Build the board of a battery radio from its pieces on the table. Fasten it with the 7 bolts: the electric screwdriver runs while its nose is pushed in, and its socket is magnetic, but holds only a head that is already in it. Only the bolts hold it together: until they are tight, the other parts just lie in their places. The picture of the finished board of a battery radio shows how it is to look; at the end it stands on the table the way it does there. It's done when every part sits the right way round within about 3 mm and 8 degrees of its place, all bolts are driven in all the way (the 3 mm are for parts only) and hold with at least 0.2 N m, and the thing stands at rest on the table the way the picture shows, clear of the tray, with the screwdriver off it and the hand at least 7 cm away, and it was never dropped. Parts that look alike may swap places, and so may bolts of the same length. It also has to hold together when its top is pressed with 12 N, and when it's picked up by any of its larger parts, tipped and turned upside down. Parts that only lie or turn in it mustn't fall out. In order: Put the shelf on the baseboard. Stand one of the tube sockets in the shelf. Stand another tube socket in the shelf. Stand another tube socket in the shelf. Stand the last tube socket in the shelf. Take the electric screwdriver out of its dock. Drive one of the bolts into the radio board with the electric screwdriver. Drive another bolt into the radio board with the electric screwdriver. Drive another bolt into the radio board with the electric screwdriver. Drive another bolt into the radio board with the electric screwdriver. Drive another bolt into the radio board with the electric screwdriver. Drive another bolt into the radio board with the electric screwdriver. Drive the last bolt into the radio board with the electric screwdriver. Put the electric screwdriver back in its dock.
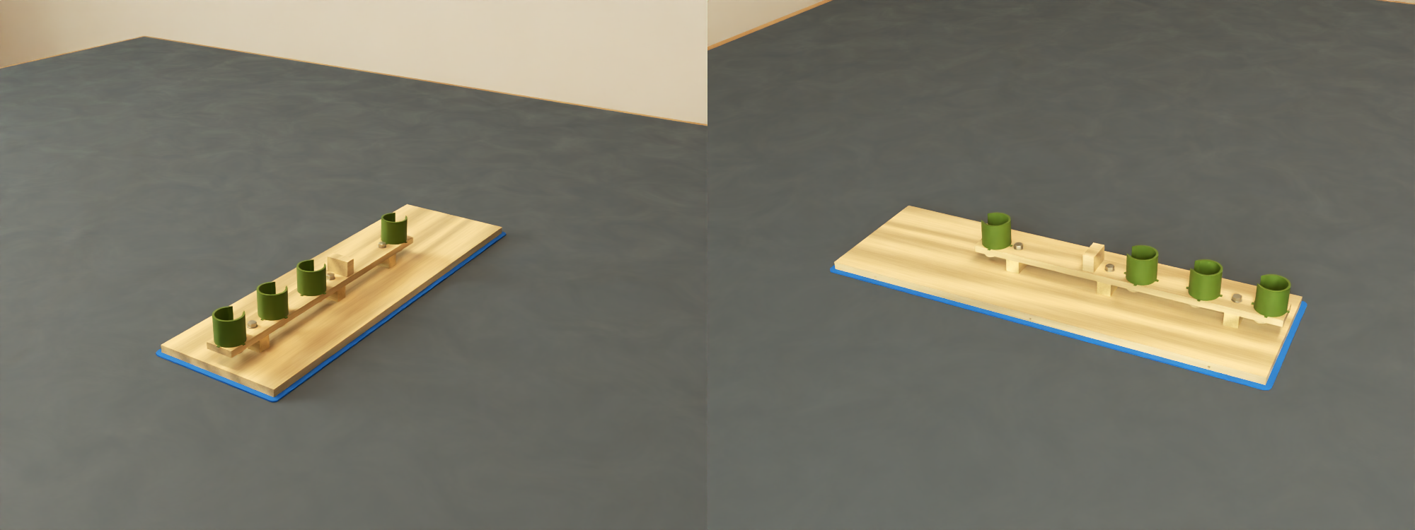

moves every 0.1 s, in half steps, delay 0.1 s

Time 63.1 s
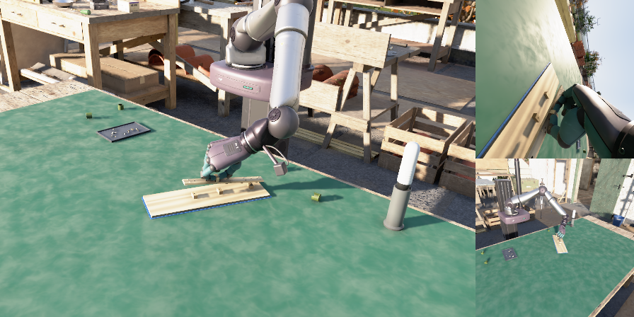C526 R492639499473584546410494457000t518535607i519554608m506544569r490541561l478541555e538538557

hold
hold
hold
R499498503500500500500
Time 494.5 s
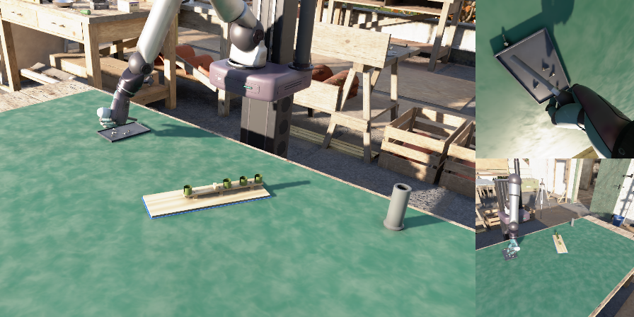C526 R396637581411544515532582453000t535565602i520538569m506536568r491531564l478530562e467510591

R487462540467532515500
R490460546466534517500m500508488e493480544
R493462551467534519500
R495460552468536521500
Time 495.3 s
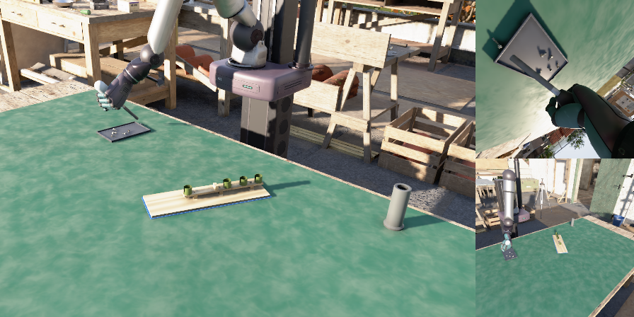C526 R394625596412534533495564423000t535565601i520538569m506536568r491531564l478530562e467504601

R518474552474536529500r498511491
R524474551476536528500e492512493
R527476549477536530500
R532476549480536531500
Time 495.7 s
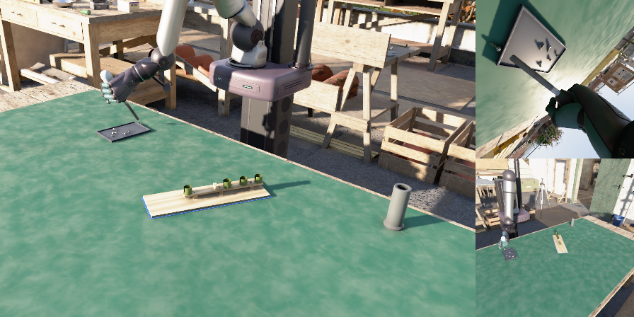C526 R396621604415527546472550418000t535565601i520538569m505536568r491532564l478530562e467504601

R535476547481536532500
R540478542482536534500
R543480539484536535500t498503498r499510491
R547484534485536537500m500509488
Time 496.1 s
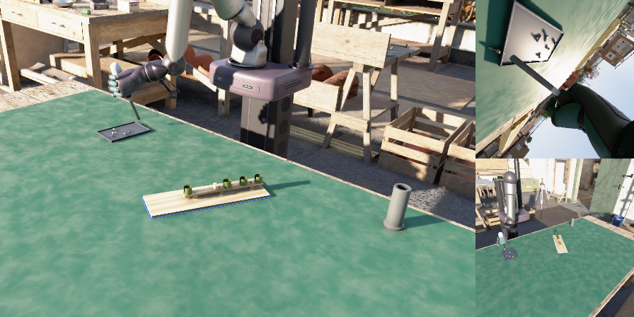C526 R402617611421519559449535421000t535565601i520538569m505536568r490532564l478530562e465507597

R549488533487536536500
R550492528491534534500e481554451
R544494524493530531500
R533502517496522522500
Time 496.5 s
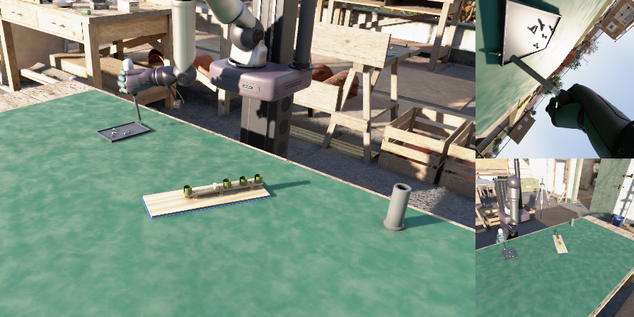C526 R409615617431509572430517430000t535565601i520538568m505537568r491532564l478530562e462514589

R522506511497514515500
R512506505m501508488
hold
hold
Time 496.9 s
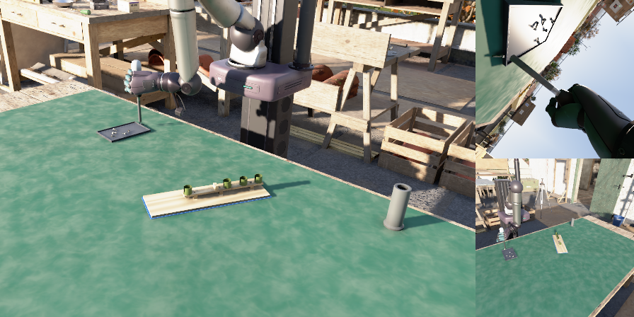C526 R414615619437504578423508437000t535565601i520538568m505537568r491532564l478530562e460521585

Rr500510490
Rt499504499
hold
Rm500508488
Rt499504497
hold
hold
Rr499511491
Rm499508488
hold
Rr498510490
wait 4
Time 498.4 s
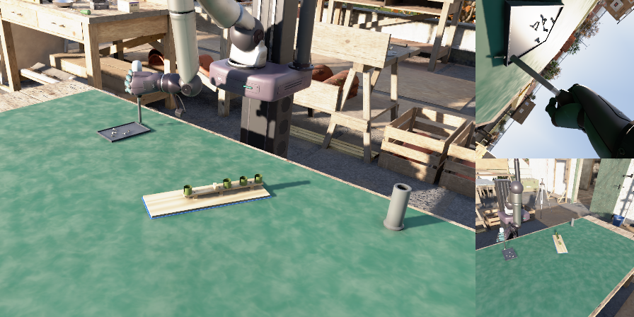C526 R414616619438503578422508438000t535565602i520538568m505537568r491531564l478531562e460521584

Rm500508488l501509488
hold
hold
hold
hold
hold
Rr499511491
hold
Rm501508488
hold
hold
hold
Rm500508488l500509487
hold
hold
Rt498504497
Rr499510490
hold
hold
hold
Rm499508488
hold
hold
hold
hold
Rm500508488
Rt499503498
hold
hold
hold
hold
hold
Rt499504499
hold
hold
hold
Rm501508488
Rt498504497
hold
hold
Rt499504497m500508488
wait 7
Rm499508488
R503500510
R504504516
R505508518
R503510514
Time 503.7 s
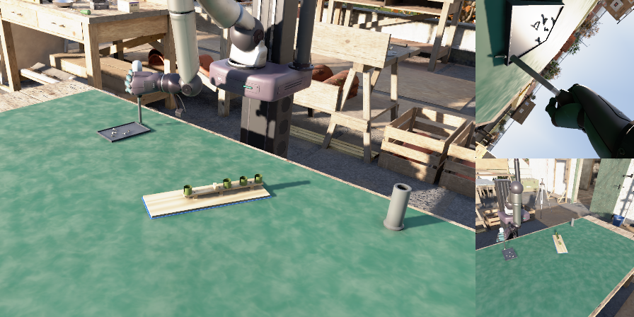C526 R414616620438503578422508438000t535565602i520538568m505537568r491531564l478530562e459521584

R502508508m500508488
R500506504
R501504502
R502504504497502499500
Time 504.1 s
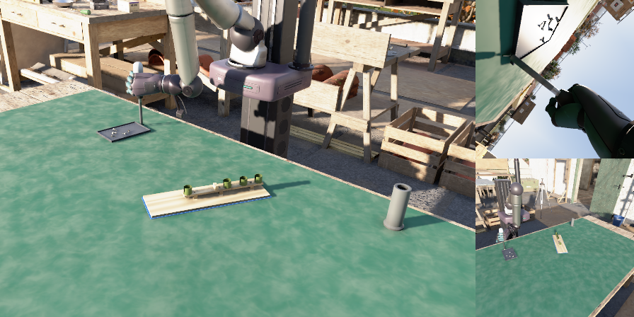C526 R414617621438503578422508438000t535565602i520538568m505537568r491531564l478530562e458524584

R506504508497514499500
R513502511497530499500
R520502512500542500500
R523502510500548500500t498504497
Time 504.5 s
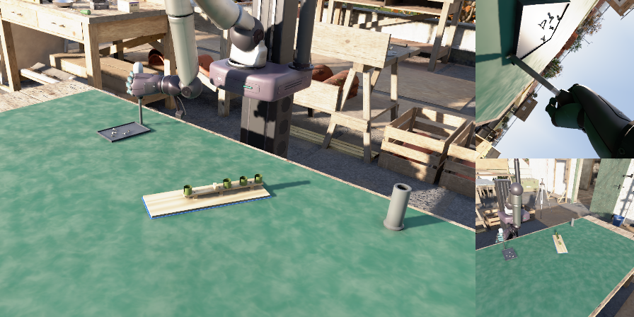C526 R415618622442504581419507442000t535565602i520538569m505537568r491531564l478530562e458523584

R525502510502550499500e498498505
R525502510501552497500
R526500507501552497500
R528500506501552497500m501508488r499511491
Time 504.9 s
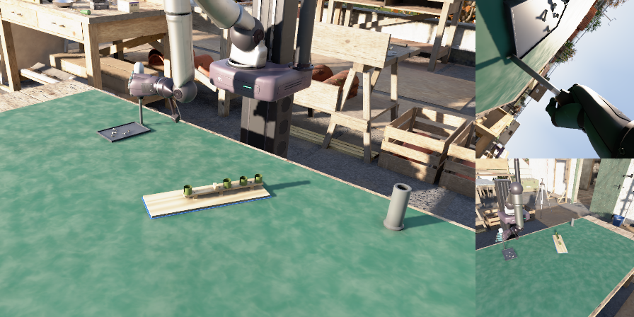C526 R419618624465504593407507464000t535566601i520538569m505537568r491531564l478530562e458522585

R527500504502552499500t499504498
R529502503502552499500
R528502501501552497500
R530502501501552497500
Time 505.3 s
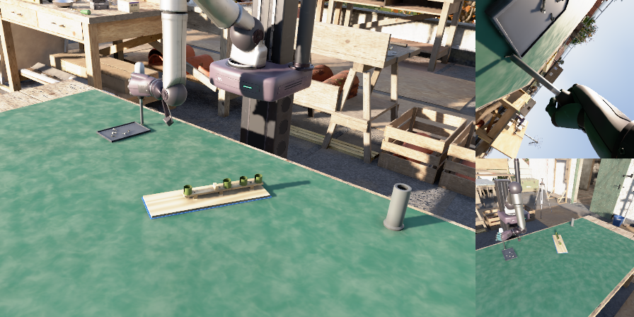C526 R424618625491504600401507491000t535566602i520538569m506537568r491532564l478530562e457523586

R529502499501552497500
R529502499501552497500t498503498
R528502497501552497500m500508488
R528500497501552497500
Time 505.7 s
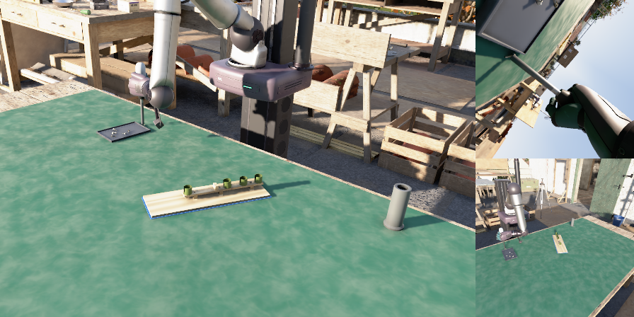C526 R429618625519505598402507519000t535565602i520538568m506537568r491532564l478530562e455524587

R528500497501552497500r499510490
R527500495501552497500
R526500493501552497500
R528498492503552496500
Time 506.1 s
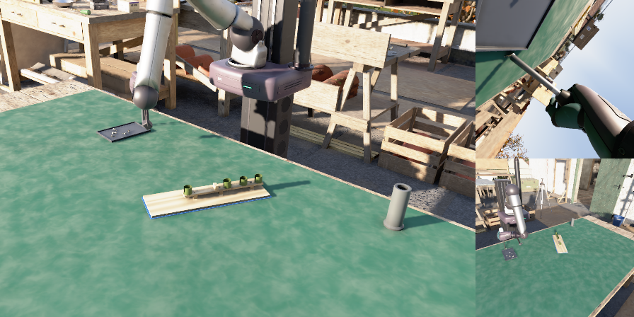C526 R434618624545505589411507544000t535565602i520538568m506537568r491532564l478530562e451526589

R526498489503552496500m499508487
R523498488503550496500
R518498491501538497500
hold
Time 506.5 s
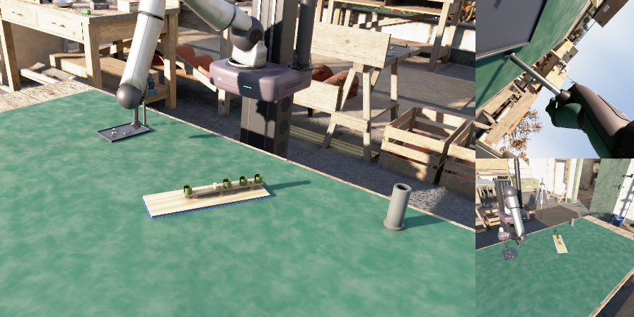C526 R439618621567505574426508567000t535565602i520538568m505536568r491532564l478530562e448529592

R506496499t499504498
R503492501
R494486501
R485480501m500508488e507494496
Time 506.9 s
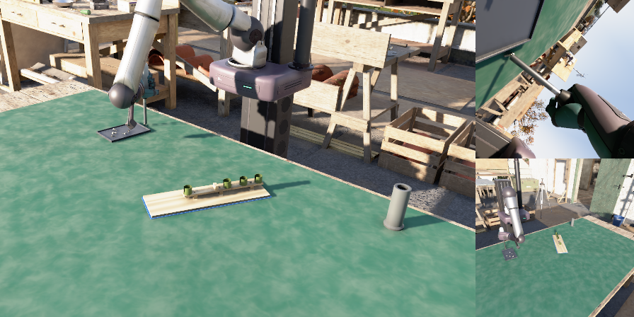C526 R440618620574504567433508574000t535565602i520538568m505536568r491532564l478530562e446530593

R483482502
hold
hold
R499498503501500502500
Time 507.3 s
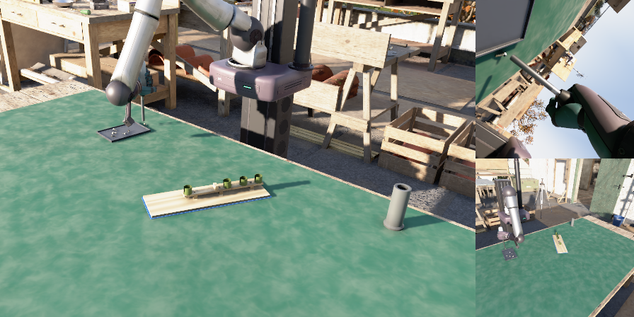C526 R438615620574504567433508574000t535565602i520538568m505536568r491532564l478530562e447529593

R501498502
hold
hold
hold
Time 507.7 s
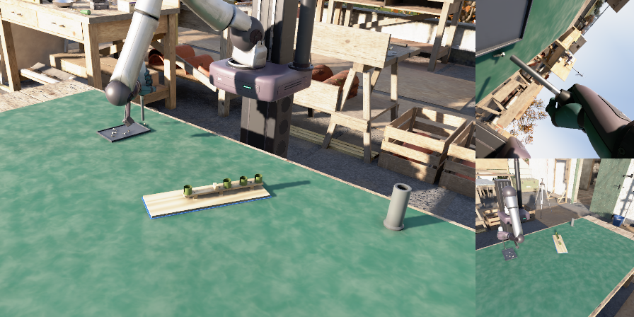C526 R438615620574503567433508574000t535565602i520538569m506536568r491532564l478530562e447529593

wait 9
Rm501508488
hold
hold
Ri501508488m500508488
hold
Rt499504497
hold
Rl500508486
hold
hold
Rl500509487
Rm499508488
hold
hold
hold
Ri502508487
hold
Rt499503498
Rm500508488
hold
Rl501509487
Rr498511491
hold
Ri501508487
hold
Rt498503499
hold
hold
hold
hold
Rt499504498
Rr499510490
hold
Rl500509488
hold
hold
Rt499504497
Rm501508488
hold
hold
Rt498504497r499511491
Rm500508488
hold
Rl501509487
hold
hold
Ri501508487
Rm499508488
Rt499503498
R501498502498496501500
R498498501498488501500
R496496502498476501500r499510490
